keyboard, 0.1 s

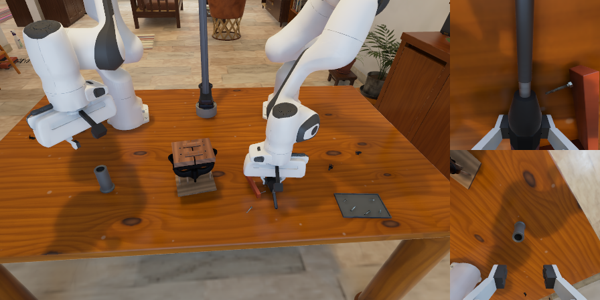R -371 428 574, -1 100 1, -59 0 -80, 45. L 169 653 641, -1 100 0, -100 -1 2, 32. Camera 669, 1 63 78, 100 -1 0

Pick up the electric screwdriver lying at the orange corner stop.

L> x7
